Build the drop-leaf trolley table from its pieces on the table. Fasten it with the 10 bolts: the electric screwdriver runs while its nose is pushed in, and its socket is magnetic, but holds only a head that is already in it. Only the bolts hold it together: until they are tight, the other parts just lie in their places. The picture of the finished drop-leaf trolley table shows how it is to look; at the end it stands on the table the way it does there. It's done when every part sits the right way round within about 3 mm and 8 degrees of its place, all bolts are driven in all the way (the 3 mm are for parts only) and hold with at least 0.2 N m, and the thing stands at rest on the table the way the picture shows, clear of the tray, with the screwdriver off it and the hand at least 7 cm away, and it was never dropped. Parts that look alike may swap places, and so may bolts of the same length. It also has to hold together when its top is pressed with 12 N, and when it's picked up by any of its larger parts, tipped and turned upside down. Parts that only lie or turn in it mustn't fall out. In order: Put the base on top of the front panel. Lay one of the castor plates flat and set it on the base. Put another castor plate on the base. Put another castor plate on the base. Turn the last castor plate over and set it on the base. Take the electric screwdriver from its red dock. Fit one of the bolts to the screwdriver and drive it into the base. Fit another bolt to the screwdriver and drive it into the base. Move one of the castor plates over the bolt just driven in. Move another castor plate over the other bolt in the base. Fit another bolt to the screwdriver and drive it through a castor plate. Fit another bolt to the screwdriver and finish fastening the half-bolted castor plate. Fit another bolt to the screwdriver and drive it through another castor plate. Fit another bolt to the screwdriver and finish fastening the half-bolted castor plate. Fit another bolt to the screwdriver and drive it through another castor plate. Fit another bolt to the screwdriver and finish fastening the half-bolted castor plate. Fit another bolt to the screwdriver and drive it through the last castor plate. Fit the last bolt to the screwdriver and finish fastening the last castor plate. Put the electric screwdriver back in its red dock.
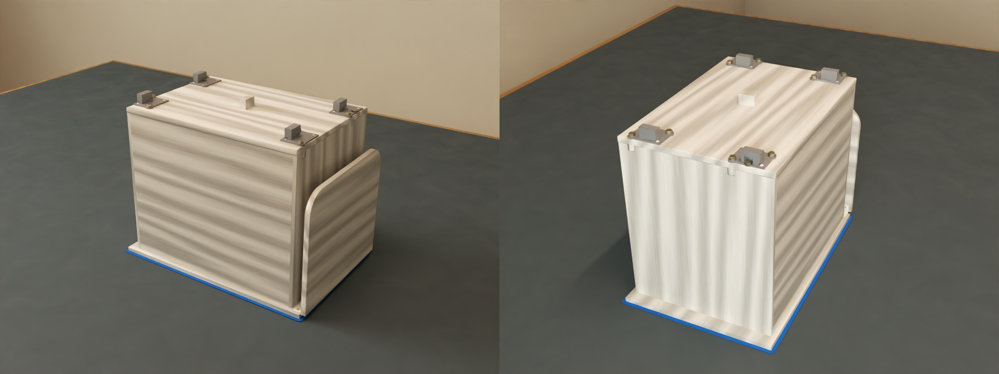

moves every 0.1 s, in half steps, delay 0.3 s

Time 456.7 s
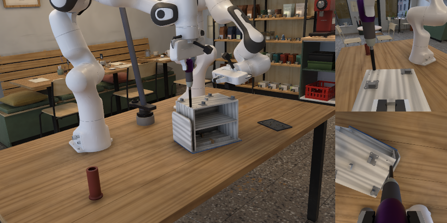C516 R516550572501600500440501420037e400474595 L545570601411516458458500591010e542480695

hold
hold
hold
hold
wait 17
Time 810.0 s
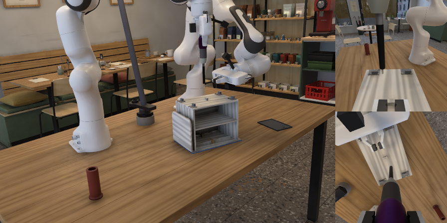C516 R532529588501600500511500401037e412474595 L546570600410516459458499591009e546480697

R474544457
R486552476e493500491
R495542492
R499524497
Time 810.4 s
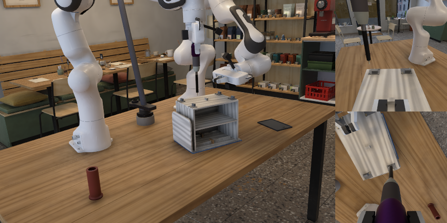C516 R524536573502600500510500401037e405474594 L546570601410516459458499591009e546480697

R500510500
hold
hold
hold
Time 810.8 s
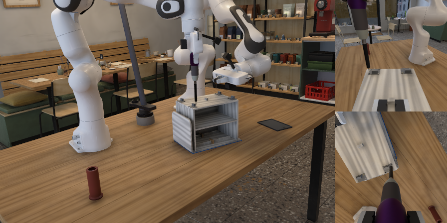C516 R522544571501600500510500401037e404474592 L546570601410516459458499591009e546480697

hold
hold
hold
hold
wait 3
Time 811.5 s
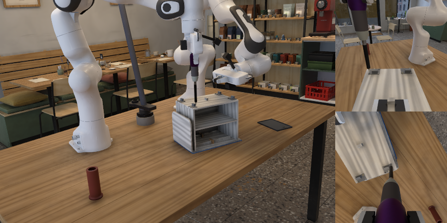C516 R522544571501600500510500401037e405474592 L546570601410516459458499591009e546480697

hold
hold
hold
hold
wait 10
